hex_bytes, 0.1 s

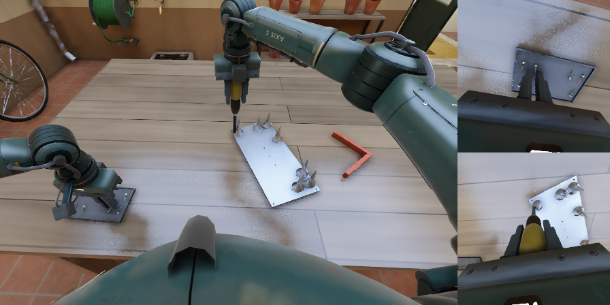R 20 331 500, 0 100 2, 99 0 12, 35. L -301 462 238, 0 100 1, -100 0 8, 8. Base. Camera 484, 0 75 66, 100 0 0

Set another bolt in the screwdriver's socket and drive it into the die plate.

800800800800800800FE08067FF80D80181A804EAF800800800
